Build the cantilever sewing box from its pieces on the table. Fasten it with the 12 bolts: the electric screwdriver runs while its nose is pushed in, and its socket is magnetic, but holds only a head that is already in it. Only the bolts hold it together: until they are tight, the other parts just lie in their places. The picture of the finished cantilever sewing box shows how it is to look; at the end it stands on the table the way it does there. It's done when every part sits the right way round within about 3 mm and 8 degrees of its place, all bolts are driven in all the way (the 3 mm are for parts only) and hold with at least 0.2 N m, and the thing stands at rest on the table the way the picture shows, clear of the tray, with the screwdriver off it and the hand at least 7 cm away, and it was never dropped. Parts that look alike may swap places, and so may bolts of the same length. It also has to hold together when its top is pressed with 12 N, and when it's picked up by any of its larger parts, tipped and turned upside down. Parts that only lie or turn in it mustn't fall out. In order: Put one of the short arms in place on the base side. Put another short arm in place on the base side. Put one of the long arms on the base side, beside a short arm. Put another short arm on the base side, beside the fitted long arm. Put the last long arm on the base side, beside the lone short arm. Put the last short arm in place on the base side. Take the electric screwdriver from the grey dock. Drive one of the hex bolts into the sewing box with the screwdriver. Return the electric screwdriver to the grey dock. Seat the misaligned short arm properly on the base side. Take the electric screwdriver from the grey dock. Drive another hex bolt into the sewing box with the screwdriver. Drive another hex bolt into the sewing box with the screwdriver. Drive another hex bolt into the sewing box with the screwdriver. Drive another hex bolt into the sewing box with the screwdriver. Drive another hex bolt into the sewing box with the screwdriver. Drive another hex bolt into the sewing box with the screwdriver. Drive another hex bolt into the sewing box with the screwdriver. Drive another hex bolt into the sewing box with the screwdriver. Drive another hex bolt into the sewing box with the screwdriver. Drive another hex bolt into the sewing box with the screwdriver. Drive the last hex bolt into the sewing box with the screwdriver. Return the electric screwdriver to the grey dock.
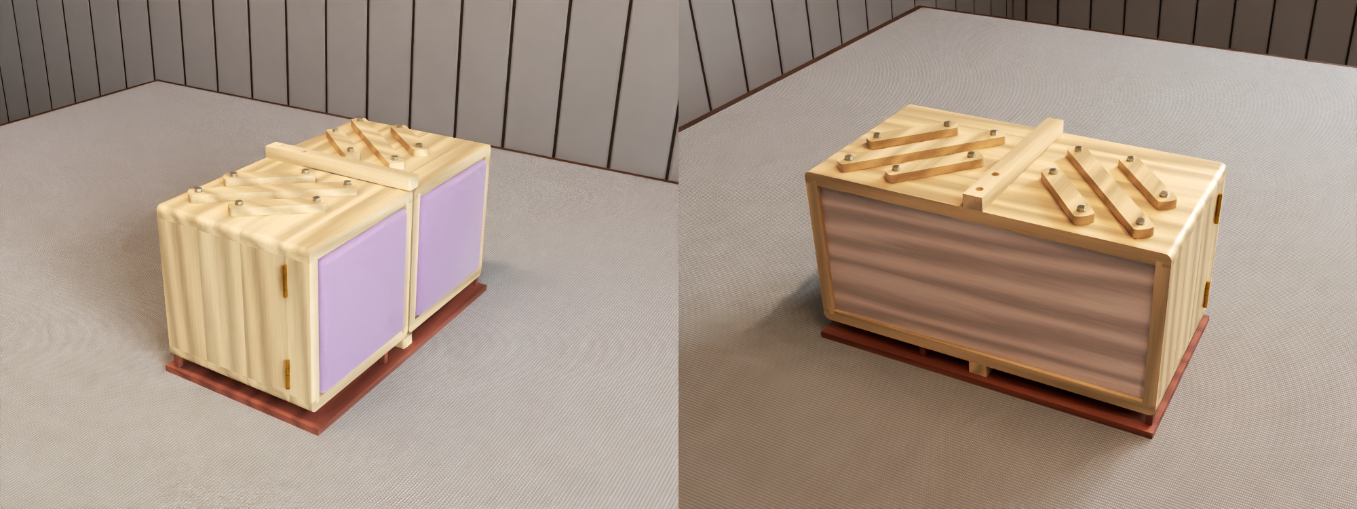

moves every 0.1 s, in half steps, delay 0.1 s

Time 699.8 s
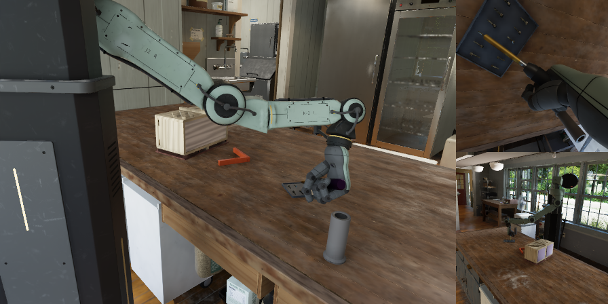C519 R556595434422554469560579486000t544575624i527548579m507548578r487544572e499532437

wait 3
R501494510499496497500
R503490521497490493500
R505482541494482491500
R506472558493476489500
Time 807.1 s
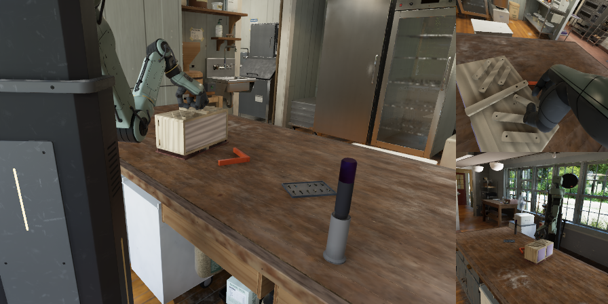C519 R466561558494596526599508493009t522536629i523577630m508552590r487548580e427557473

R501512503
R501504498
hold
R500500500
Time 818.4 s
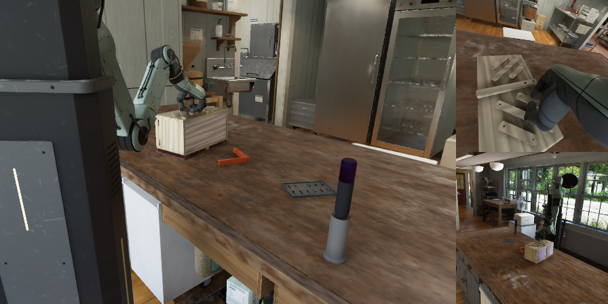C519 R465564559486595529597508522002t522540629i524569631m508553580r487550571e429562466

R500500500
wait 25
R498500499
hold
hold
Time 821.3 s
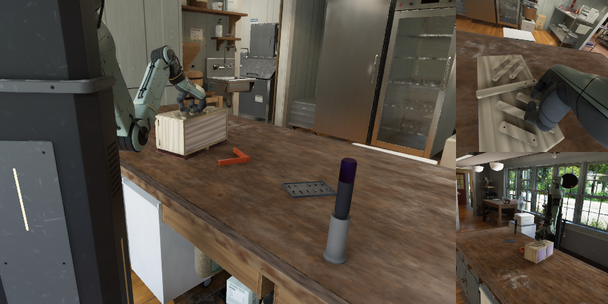C519 R465564559486595529597508522002t522540629i524569631m508553580r487550571e429562466

Ri501496498
hold
hold
hold
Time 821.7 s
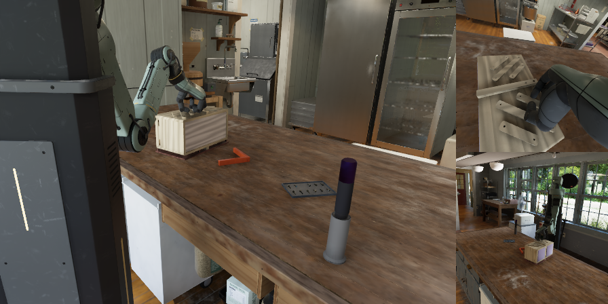C519 R465564559486595529597508522002t522540629i525569631m508553580r487550571e429562466

Ri500497498
hold
hold
hold
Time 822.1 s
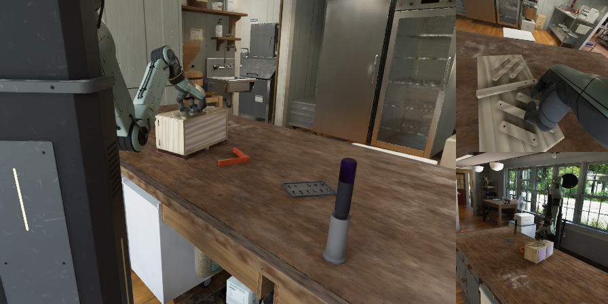C519 R465564559486595529597508522002t522540629i524569631m508553580r487550571e429562466

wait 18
R500502500
R500506500
R498508499e499510502
hold
R500500500
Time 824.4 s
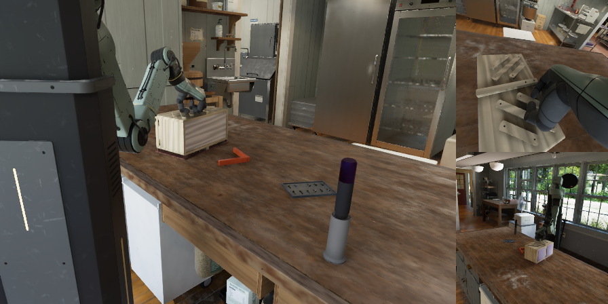C519 R465565559486595529597508522002t522540629i524569630m508553580r487550571e429563466

hold
hold
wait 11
Rt501504498
hold
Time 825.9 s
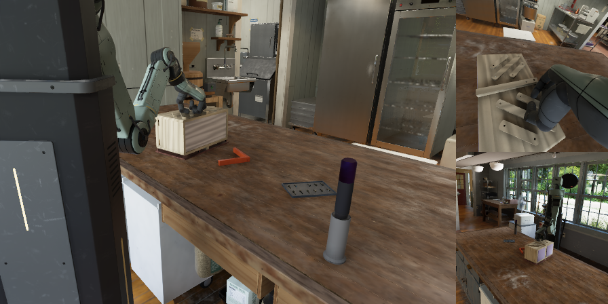C519 R465565559486595529597508522002t522540629i524569630m508553580r487550571e429564466

hold
hold
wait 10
Ri500497499
Rt500503499i500498499
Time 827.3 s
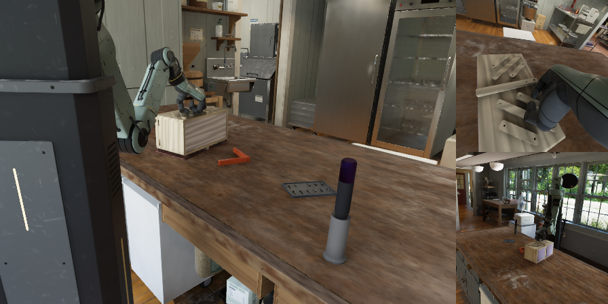C519 R465565559486595529597508522002t522540629i524569630m508553580r487550571e429564466

Rt500501500i500499500
Rt500499500i500500499
Ri500501500
Rt500498500
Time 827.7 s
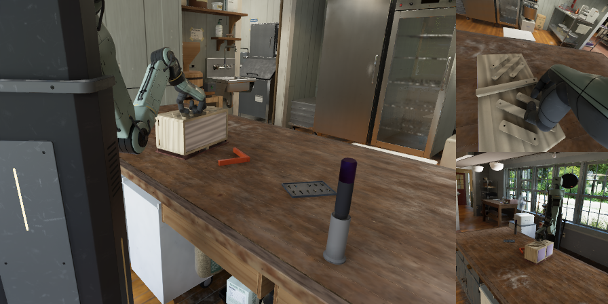C519 R465565559486595529597508522002t522540629i524569631m508553580r487550571e429564466

Rt500498500i499503500m500500501r500500501
Rt500497500i499506500m500500504r500499504
Rt500498500m500500507r500499506
Rt500499500m500500507r500499506
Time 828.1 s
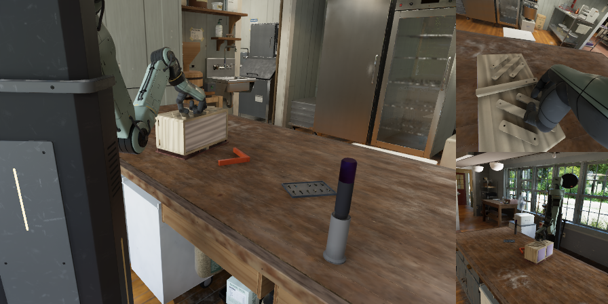C519 R465565559486595529597508522006t522537629i524573630m508553581r487550572e429564466

Rr500499504
Rt500501500m499500503r500500503
hold
Rr500500501
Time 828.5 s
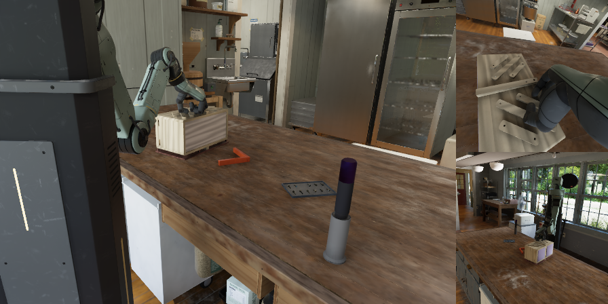C519 R465565559486595529597508522008t522537629i523576631m508552589r487549579e429564466

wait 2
R500496500
R498490499
R496486500
R491486499
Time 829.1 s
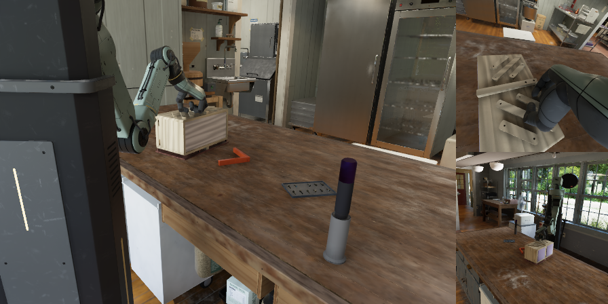C519 R464564559486595529597508522008t522537629i523576631m508552589r487548580e429563467

R485492498
R479498496
R479504496
R485506498
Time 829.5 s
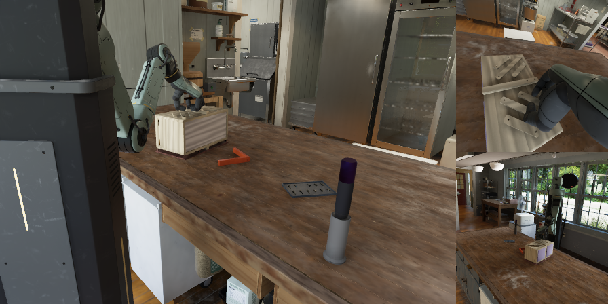C519 R461562559486595529597507522008t522537629i523576631m508552589r487548580e427563467

R492508497
R498510499
R500508500
R500504500
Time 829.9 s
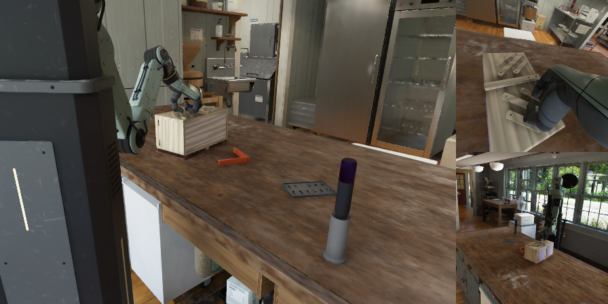C519 R459564558486595529597507522008t522537629i523576631m508552589r487548580e426564466

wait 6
R500500500
R500496500i500499501
R503486495
R508474486499502497500t500499500i500501500
R520468472498500492500
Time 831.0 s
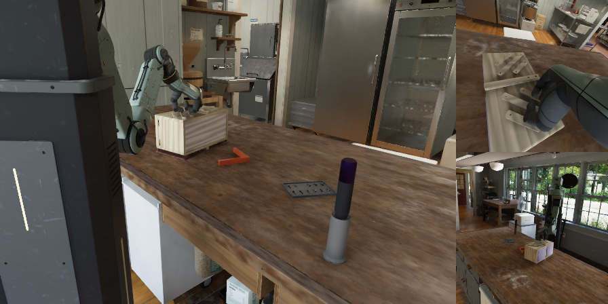C519 R459563558486595529597508522007t522537629i524576631m508552589r487548580e427564466

R530470455495500490500i500500499
R532476452495500490500i500500499
R526486462495500492500
R515494479496500495500
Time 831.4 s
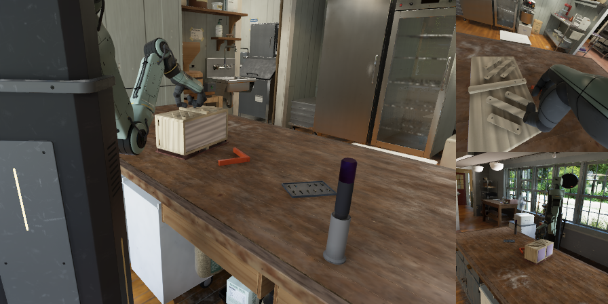C519 R465557549493596526598501522009t522536629i524576630m508552589r487548580e428564465

R504498493i500500501
hold
hold
hold
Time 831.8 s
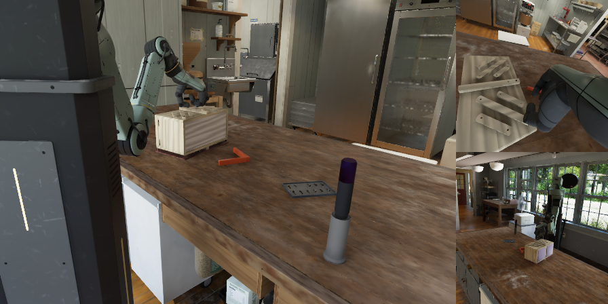C519 R467556546495597525598500522009t522536629i524576631m508552589r487548580e428565464

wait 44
Rt500498503i499503504m500500503
Rt501487513i498516515m500500517r500498511
Rt500471520i500534519m498520545r498506538
Rt499459515i501541512m497556555r497544562
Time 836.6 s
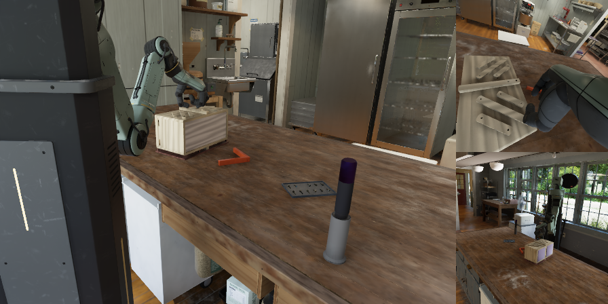C519 R467556546495597525598500522015t522532634i522582638m508552595r487547582e428565464

Ri506530502m498570539r494571552
Rt498480499r496564526
Rt498491498m501524500r503533504
Rr502516498
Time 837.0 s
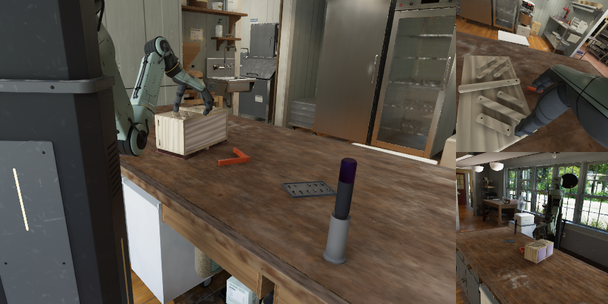C519 R467556546495597525598500522109t521491649i527622650m505618651r481610648e428565464

hold
Rm500501500r501506498
hold
hold
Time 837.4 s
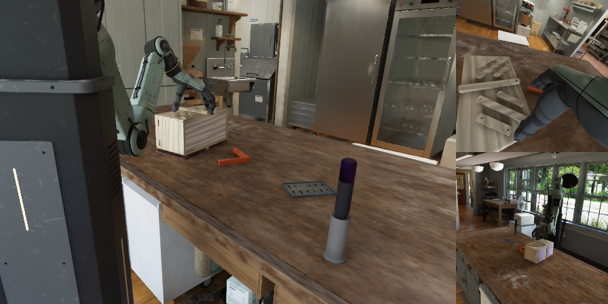C519 R467556546495597525598500522115t520487647i527621650m506625650r484626646e428565464

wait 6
R511498497498500499500
R526496495494498499500
R551490494488496497500
R574484492482494496500
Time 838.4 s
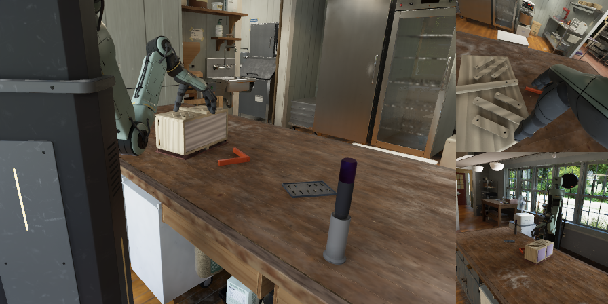C519 R470556546495597523597500522115t520487647i527621650m506626650r484626645e430564465

R589482490479494496500
R596484487477494495500
R594486481476492492500
R592490477476492492500
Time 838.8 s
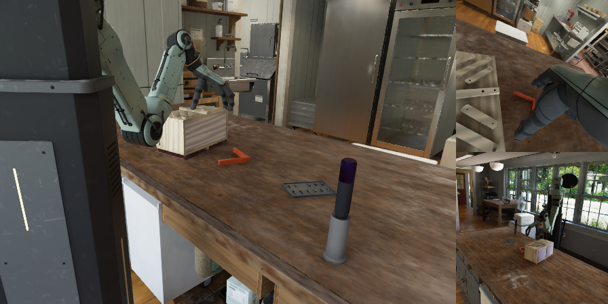C519 R489552543497600507596501527115t520487647i527621650m506626650r484626645e440558472

R591494467476494492500
R591498460476494492500
R589502456478492491500
R584502456478492491500
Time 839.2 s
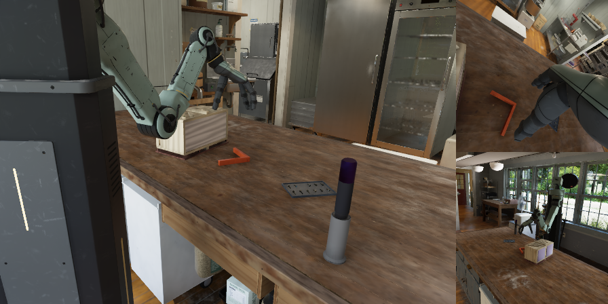C519 R509551535501599488595503532115t520487647i527621650m506626650r484626645e450553475

R577502452478492491500
R573502444478492491500
R566502433478492491500
R561500425479492489500
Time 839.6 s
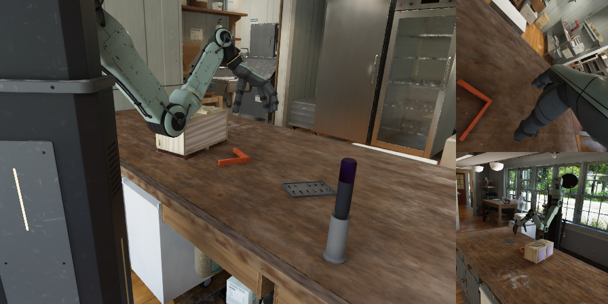C519 R527552523508595471592503538115t520487647i527621650m506626650r484626645e457552473

R554500418479492489500
R547500414476492490500
R546500415476492490500
R547502416479492489500
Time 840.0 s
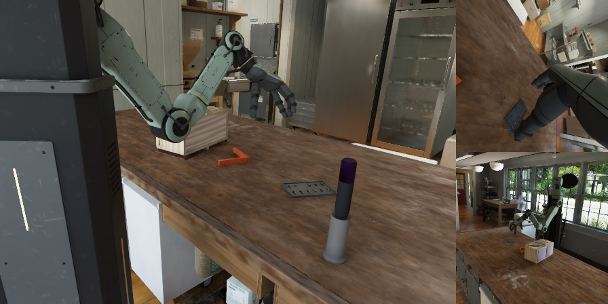C519 R540551504517588456590504543115t520487647i527621650m506626650r484626645e460554466

R548502415479492489500
R548500415477492488500
R548500415477492488500
R550500413479492489500
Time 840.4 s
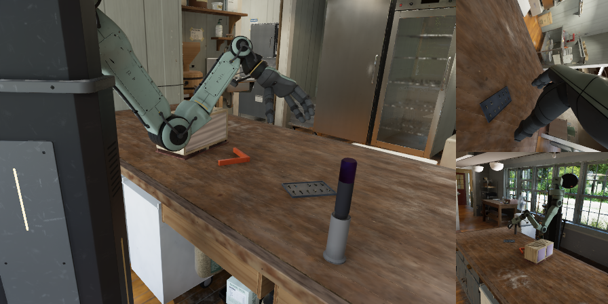C519 R551551485527578443587505548115t519487647i527621650m506626650r484626645e461558458

R545500413479492489500
R536502412478492486500
R520506411478492486500
R505506409478492486500
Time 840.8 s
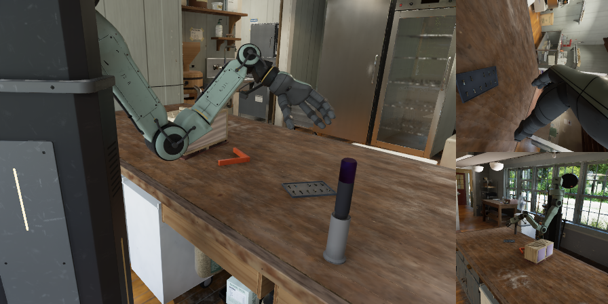C519 R562551465537565433585506553115t519487647i527621650m506626650r484626645e460562448

R493508409478492486500
R487508404478492486500
R481506401478492486500
R480502400478492486500
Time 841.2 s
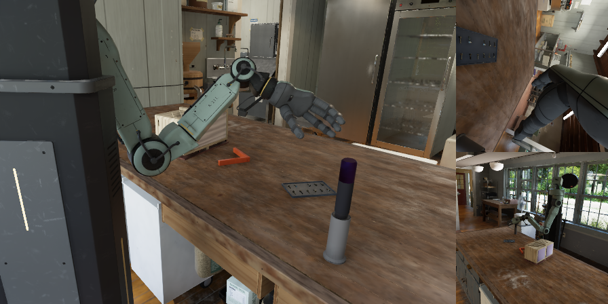C519 R562551444547549427582507557115t519487647i527621650m506626650r484626645e449568437

R480502400481492486500
R483504400481492486500
R483506400478492486500
R483506402479492485500
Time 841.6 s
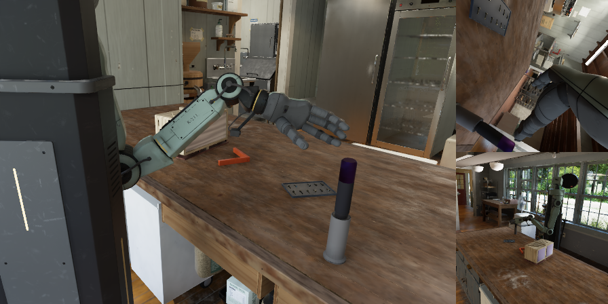C519 R558551421557532424578507562115t519487647i527621650m505626650r484626645e433573426

R485516411481492486500
R487528419482492487500
R486550439487496490500
R484570462492498495500
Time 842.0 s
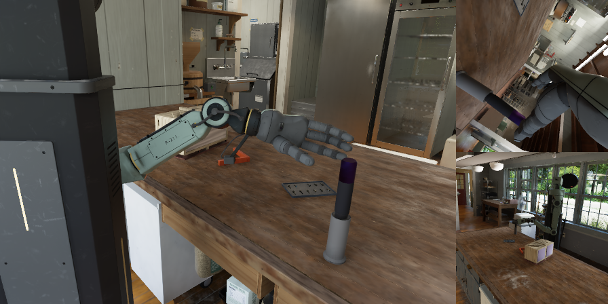C519 R555554401565515425574508566115t519487647i527621650m505626650r484626645e418574422

R488564481495498497500
R492546490497500498500
R496524495
hold
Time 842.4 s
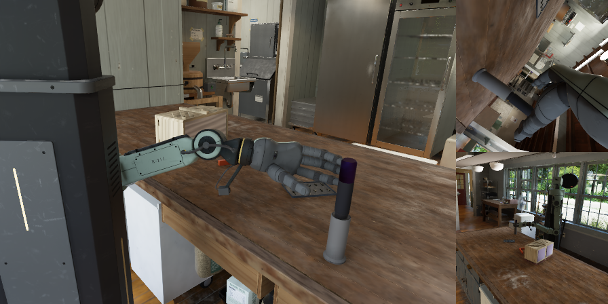C519 R552567395566510426574509567115t519487647i527621650m505626650r484626645e410574423

hold
hold
hold
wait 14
R506500494
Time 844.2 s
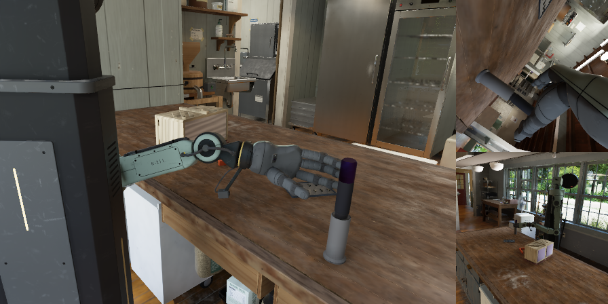C519 R552568395566510425574509567115t519487647i527621650m505626650r484626645e409574423

R514502485
R528502470
R542502451
R550502442
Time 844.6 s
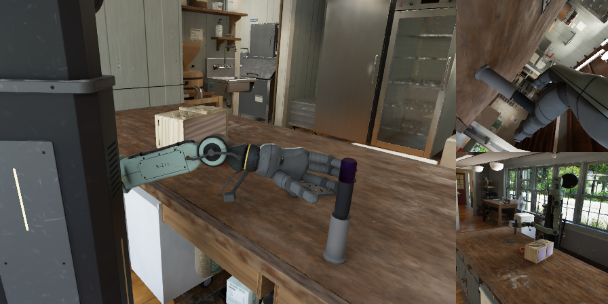C519 R557568390566509425574509567115t519487647i527621650m505626650r484626645e413574423

R553502441
R547502447
R535502458
R524500473
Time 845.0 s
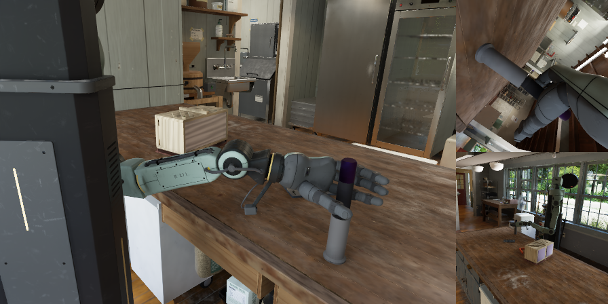C519 R568569378566509425574509567115t519487647i527621650m505626650r484626645e426574421

R515500483
R508500491
hold
hold
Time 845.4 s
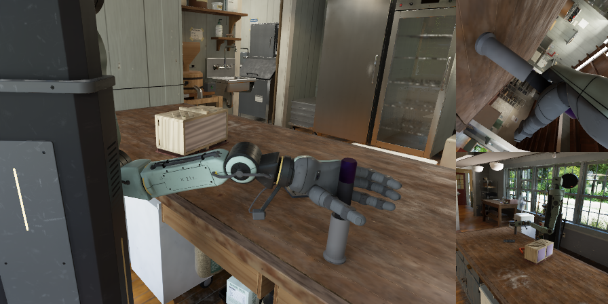C519 R571569374566510425574509567115t519487647i527621650m505626650r484626645e431573419

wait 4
R501500498
R504500498
R505500496
R506500494
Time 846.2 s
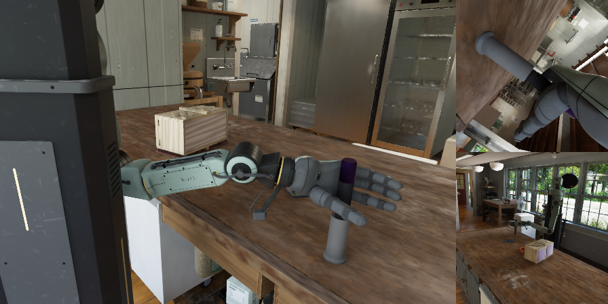C519 R571569374566510425574509567115t519487647i527621650m505626650r484626645e431573419

R504500493
R506500494
R506500494
R507500493
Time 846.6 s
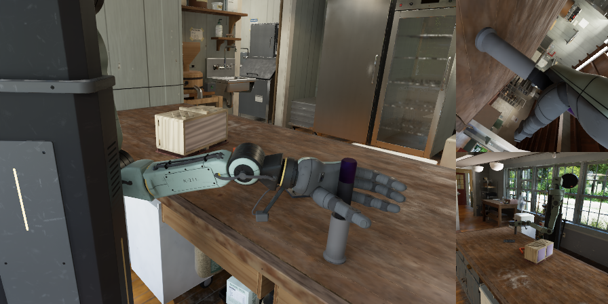C519 R572569373566510425574509567115t519487647i527621650m505626650r484626645e432573418

R507500493
R506500494
R500500500
R497500501
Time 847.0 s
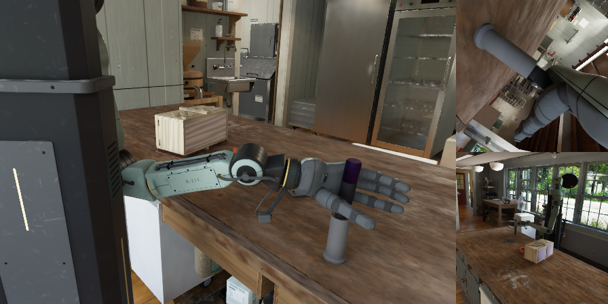C519 R573569372566510425574509566115t519487647i527621650m505626650r484626645e434573418

hold
hold
hold
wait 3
Rt503507502i500487502m500495500r500499500
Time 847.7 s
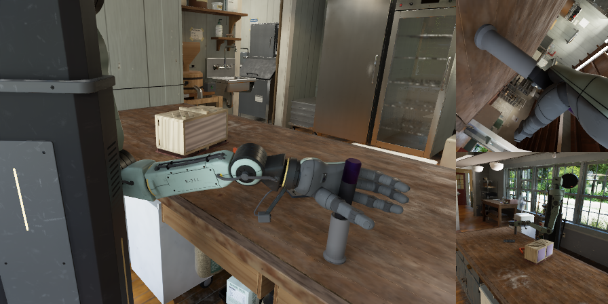C519 R573569372566510425574509566115t519487647i527621650m505626650r484626645e433573418

Rt511533504i500450493m500469496r500481501
Rt517564495i500428460m501430466r501436484
Rt519571482i500448428m501432440r502421450
Rt512551478i500484439m501462439r503444432
